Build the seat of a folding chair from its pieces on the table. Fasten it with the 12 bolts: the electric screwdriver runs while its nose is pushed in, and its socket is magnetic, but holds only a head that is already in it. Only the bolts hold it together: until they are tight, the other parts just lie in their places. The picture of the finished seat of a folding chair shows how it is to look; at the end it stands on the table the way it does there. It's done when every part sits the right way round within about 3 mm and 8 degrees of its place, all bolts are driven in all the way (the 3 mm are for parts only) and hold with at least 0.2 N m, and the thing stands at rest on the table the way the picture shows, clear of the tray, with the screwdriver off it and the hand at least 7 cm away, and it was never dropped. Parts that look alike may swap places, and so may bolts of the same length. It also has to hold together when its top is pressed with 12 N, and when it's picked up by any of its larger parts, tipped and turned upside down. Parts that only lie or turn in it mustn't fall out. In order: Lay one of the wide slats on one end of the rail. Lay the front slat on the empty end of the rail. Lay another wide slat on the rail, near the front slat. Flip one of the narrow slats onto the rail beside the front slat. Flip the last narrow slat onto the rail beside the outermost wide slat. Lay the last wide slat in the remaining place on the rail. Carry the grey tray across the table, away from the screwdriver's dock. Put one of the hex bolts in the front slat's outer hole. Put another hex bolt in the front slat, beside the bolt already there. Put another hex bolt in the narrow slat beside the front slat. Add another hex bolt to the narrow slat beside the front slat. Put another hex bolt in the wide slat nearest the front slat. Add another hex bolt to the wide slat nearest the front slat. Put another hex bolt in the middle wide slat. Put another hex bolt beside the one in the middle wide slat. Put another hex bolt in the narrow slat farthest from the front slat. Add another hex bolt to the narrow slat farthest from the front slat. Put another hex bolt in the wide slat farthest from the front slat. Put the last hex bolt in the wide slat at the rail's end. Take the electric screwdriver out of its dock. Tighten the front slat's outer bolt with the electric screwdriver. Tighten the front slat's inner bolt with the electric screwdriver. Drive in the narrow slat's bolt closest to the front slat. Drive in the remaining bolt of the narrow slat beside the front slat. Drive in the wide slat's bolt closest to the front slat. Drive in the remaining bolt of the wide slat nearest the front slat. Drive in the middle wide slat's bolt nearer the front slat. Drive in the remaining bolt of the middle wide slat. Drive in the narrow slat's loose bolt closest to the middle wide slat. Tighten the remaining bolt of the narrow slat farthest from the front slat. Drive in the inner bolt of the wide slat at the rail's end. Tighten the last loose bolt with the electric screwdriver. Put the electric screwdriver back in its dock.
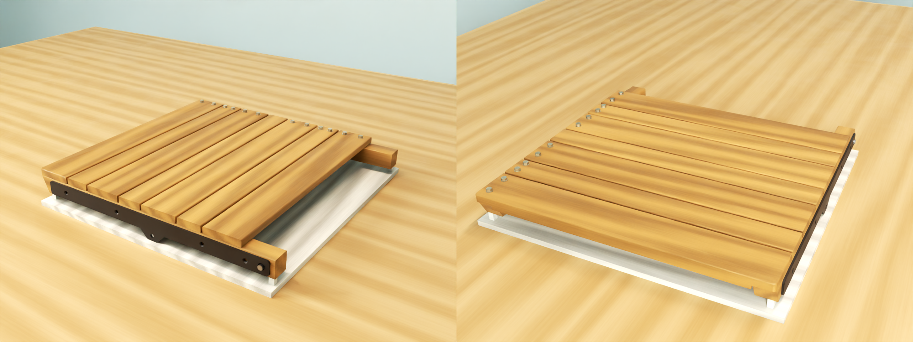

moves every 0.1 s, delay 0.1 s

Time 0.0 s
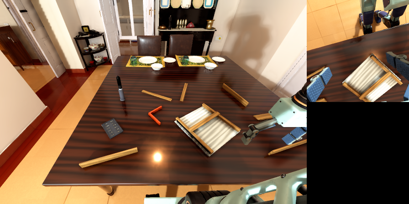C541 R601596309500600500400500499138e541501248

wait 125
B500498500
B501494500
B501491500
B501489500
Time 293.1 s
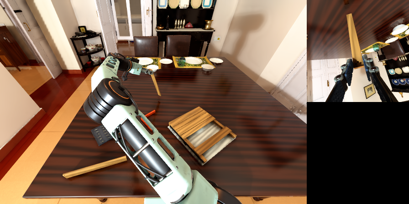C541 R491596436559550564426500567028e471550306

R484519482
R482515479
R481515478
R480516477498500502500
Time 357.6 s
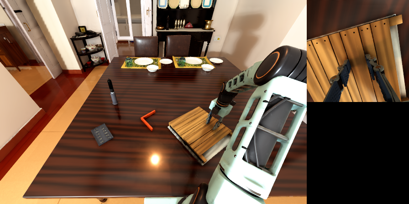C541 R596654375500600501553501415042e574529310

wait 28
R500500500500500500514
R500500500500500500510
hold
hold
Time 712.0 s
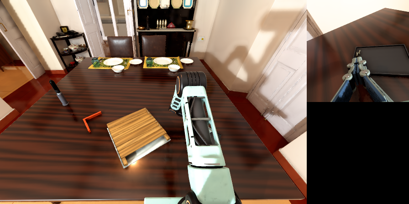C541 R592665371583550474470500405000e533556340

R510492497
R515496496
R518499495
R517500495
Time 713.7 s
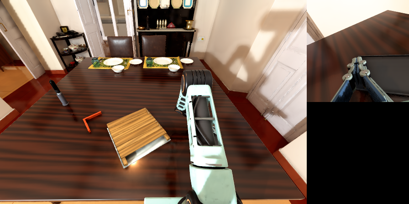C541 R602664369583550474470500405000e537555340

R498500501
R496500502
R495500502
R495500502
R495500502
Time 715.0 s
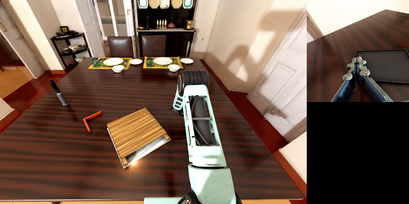C541 R595664370583550474470500405000e534555340

R497493501500500500514
R492493502500500500510
R484497504
R478499506500499500500
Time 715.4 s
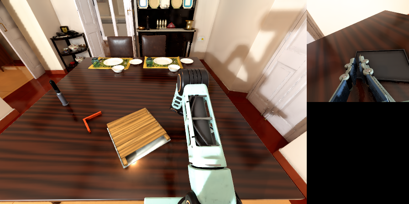C541 R592661370583550474470500404009e532554339

R476501507
R478502506
R483502504
R491501502
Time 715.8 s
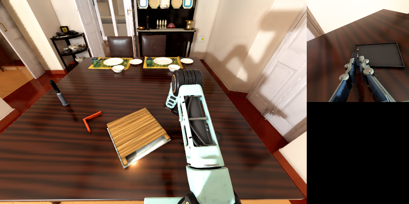C541 R584662373583550475471500404010e528555340

hold
R501500500
hold
hold
hold
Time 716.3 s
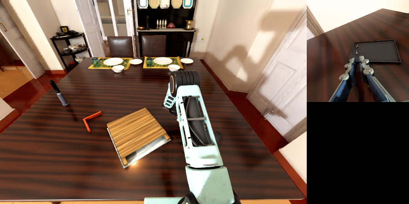C541 R581662373583550475471500404010e527555340

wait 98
R507500498500501500500
R516501496500504500500
R524501494500506501500
R526502493500507501500
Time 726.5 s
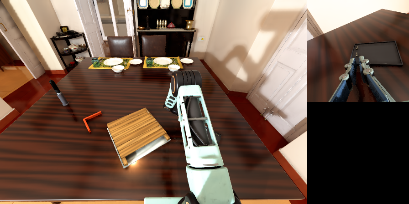C541 R585662373583550473469500405010e529556340

R522502494500506500500
R515504496500504499500
R508504498
R503503500
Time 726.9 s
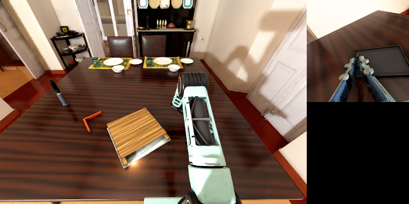C541 R594664370580550466460500408010e535558341

R500502501
R500502500
R500502500
Re505500500
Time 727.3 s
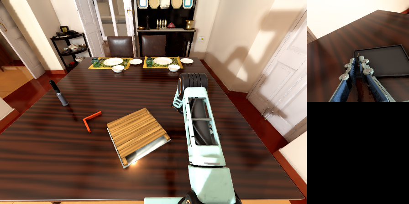C541 R595664370580550466461500408010e535559341

hold
hold
hold
hold
hold
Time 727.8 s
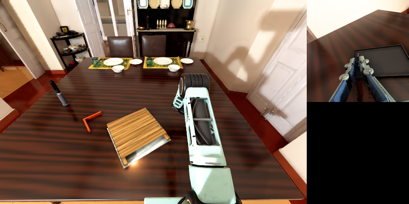C541 R595665370580550466461500408010e536559342

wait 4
R499500499500498500500
R499500498500497500500
R500501499
R501502500
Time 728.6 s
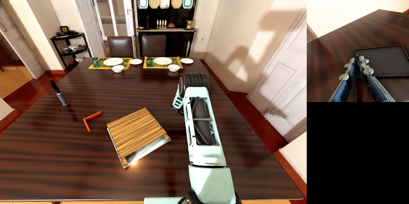C541 R594665370581550468463500407010e536558341

R500503501
R500502500
R500502500
R500502500500500501495
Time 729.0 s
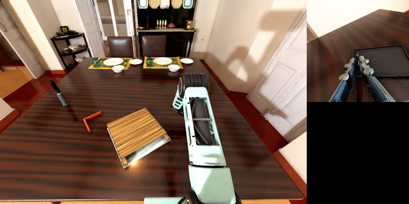C541 R595665370581550468463500407010e536559342

R500502500500500501495
R500502500500500500493
hold
hold
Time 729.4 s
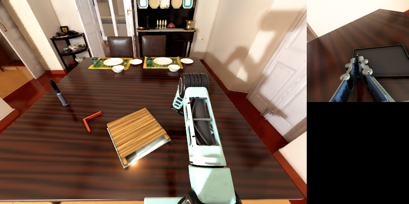C541 R595665370581549468463500407006e536559342

hold
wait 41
R500496500
R500486500500499501500
R496477499500499503500
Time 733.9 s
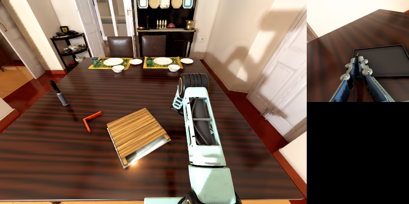C541 R594664370581550468463500407006e536556340

R489472499500500506500
R478476499500499512500
R464484499500498520500
R454492499501497526500
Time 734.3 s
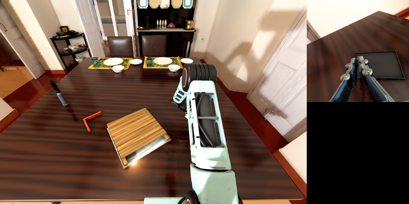C541 R587654370574561471466496406006e538542333

R449495500502496529500
R448497500502495529500
R446498499503494530500
R447498498503494530500
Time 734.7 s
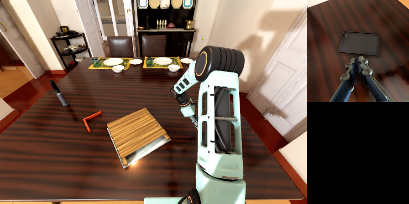C541 R565651369545586477477486404006e545529321

R447497498504494530500
R447497499505494530500
R448496498506493530500
R448496499507493529500
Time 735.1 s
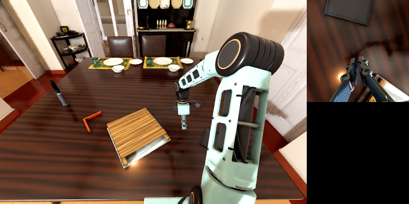C541 R542650368506599486493487401006e555523312

R450496500507494528500
R456498501507494524500e535509492
R467501500506496519500
R478506500504498513500
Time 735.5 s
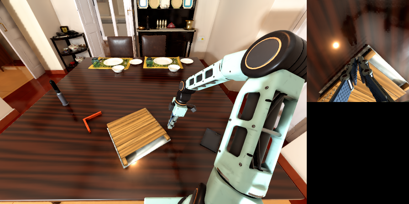C541 R523648368472596495506496400006e568525309

R489512500502499507500
R496512500501499503500
R499507500
hold
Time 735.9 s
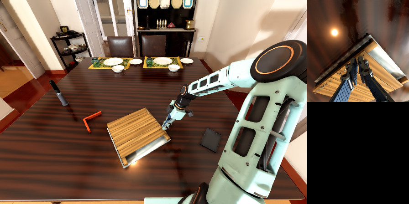C541 R518651368463593497507500400006e571528310

hold
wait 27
R500501500
R500502500
R501503500
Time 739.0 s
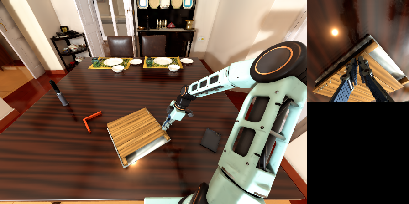C541 R518652368463593497507500400006e571528311

R501503500
R500502500
hold
R500502501
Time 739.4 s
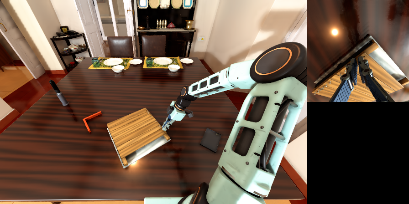C541 R518653368463593497507500400006e572529311

R499501501
R499501500
R499501499
R500500498
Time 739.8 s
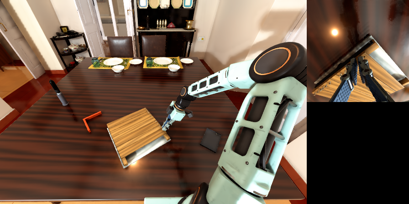C541 R518653368463593497507500400006e571529311

hold
R501501499
hold
R502502499
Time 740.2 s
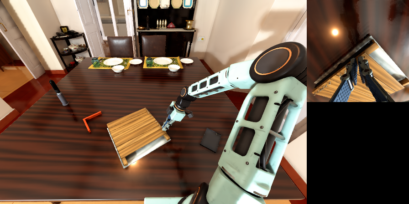C541 R518653368463593498507500400006e572529311

R502501500
R501501501
hold
R500501500
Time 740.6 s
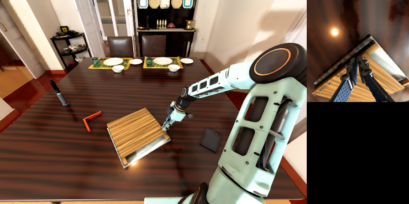C541 R518654368463593497507500400006e572529311

hold
R500501499
hold
hold
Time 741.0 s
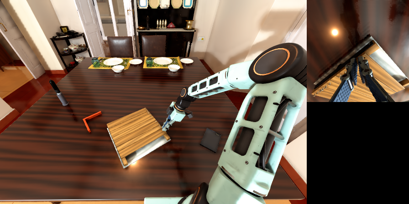C541 R518654368463593498507500400006e572529311

hold
hold
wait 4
R500500500499500500514
R500500500499500500504
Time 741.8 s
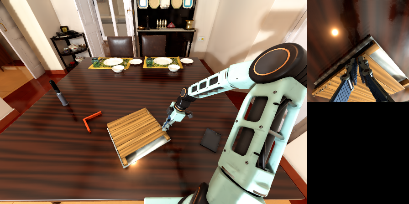C541 R518654368463593497507500400007e572529311

R500494499
R500484499
R500477500
R500477501
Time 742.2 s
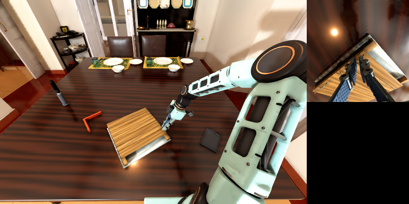C541 R519648367463593497507500400010e571526308

R500484501
hold
R500499500
hold
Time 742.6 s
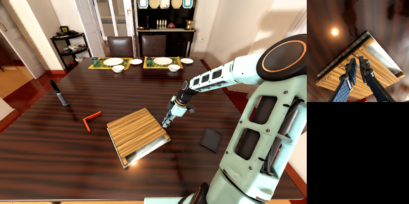C541 R518644368463593497507500400010e570524306

hold
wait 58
R502497500500500499500
R505492500499501498500
R513494501496503493500
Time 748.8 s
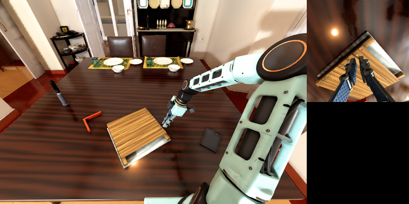C541 R519643367464593497507499400010e570524306

R524500503492505488500
R534506504489508483500
R544508504488510478500
R548508504488511475500
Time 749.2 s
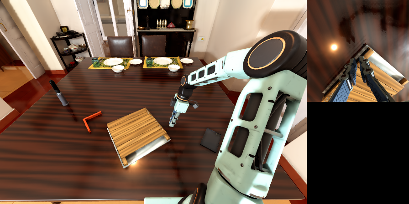C541 R533644369486598485494484401010e561524311

R549509504488511474500
R550509504489511473500
R550509504490510472500
R548509505491510472500
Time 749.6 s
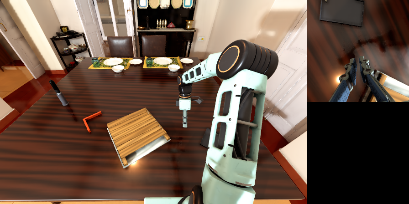C541 R555648371520593469470475408010e552531322

R548510505492509471500
R548509505494508471500
R548509505495508470500
R547509505496507471500
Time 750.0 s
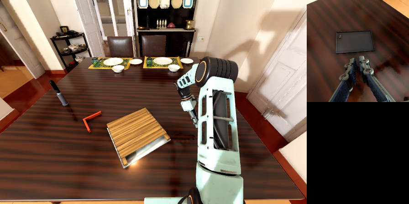C541 R576652373550574455449484416010e544546335

R543509504496506473500e489544523
R536512503497504477500
R525518502498502483500
R514519501499500490500
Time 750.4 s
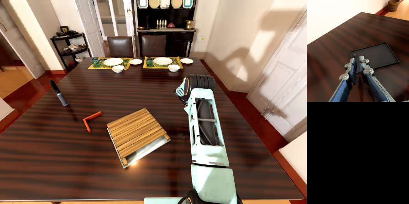C541 R591658375567552448439498420010e541565343

R506518500
R502512500
R500506500
hold
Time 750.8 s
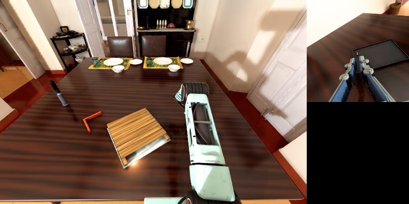C541 R593663375569550448440500420010e540570345

hold
hold
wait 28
R502500499
R507500494
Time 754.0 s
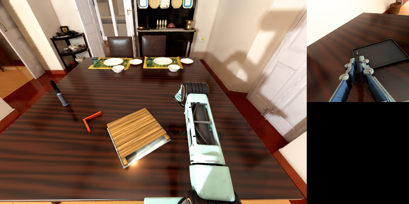C541 R593663375569550448440500420010e540570345

R514500489
R519500486
R520500485
R515502488
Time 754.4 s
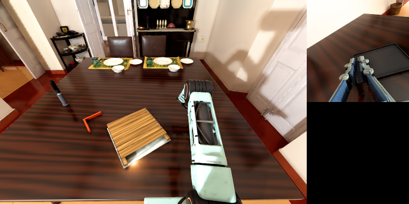C541 R600663369569550448440500420010e544566343

R509503493
R504503497500501500500
R502503499
hold
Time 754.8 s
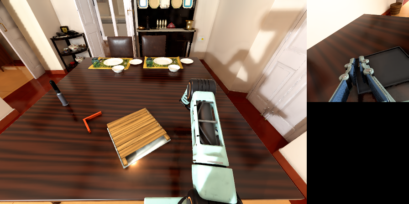C541 R603664367569550448439500420010e545565343

R500502501
hold
hold
hold
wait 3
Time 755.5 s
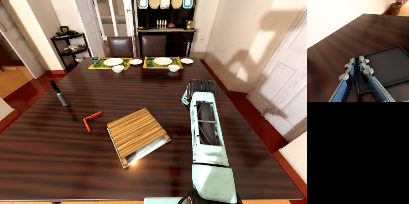C541 R603665367569550448439500421010e545566343

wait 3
R500500500
R500500499500496500500
R499500498500493500500
R498500497500491500500
R498500497500491500500
